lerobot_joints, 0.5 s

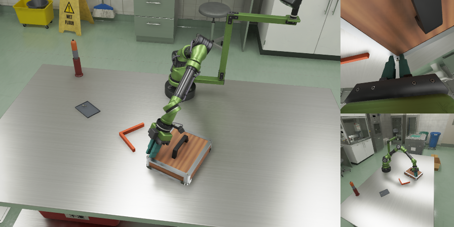R joints -27 47 -41 89 4 40 31, 547 -75 74, 31 -34 -89, 77 63 3, 15. Camera 1494 81 1092, -76 -7 -64, -11 99 3
{"j1.pos": -27.1, "j2.pos": 46.6, "j3.pos": -40.8, "j4.pos": 88.5, "j5.pos": 4.3, "j6.pos": 40.0, "j7.pos": 31.3, "grip.pos": 16}

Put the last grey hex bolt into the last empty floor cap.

{"j1.pos": -29.1, "j2.pos": 44.5, "j3.pos": -42.4, "j4.pos": 89.2, "j5.pos": 2.8, "j6.pos": 41.7, "j7.pos": 31.6, "grip.pos": 32}
